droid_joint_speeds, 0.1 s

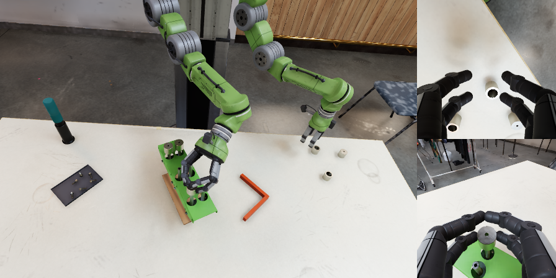R joints -34 35 20 34 97 81 -35, 735 4 987, 75 -46 -47, -52 -85 -1, 0, tips 18 -8 142, 18 4 140, -18 20 146, -18 -20 146. L joints 41 -4 41 63 42 -126 -38, 392 483 832, -4 2 -100, -76 65 5, 42, tips 18 29 146, 18 -29 147, -18 -29 146, -18 29 146. Torso joints 761. Base. Camera 1100 17 1591, -66 4 -75, -2 100 7

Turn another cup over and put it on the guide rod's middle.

[0.00, -0.01, 0.01, 0.01, 0.00, 0.00, 0.00, 1.00, 0.000, 0.000, 0.000, 0.000, 0.000, 0.000, 0.000, 0.000, 0.000, 0.000, 0.000, 0.000, 0.16, 0.25, -0.24, -0.17, -0.09, 0.29, -0.32, 0.67, 0.000, 0.000, 0.000, 0.000, 0.000, 0.000, 0.000, 0.000, 0.000, 0.000, 0.000, 0.000, 0.000, 0.000, 0.000, 0.00]
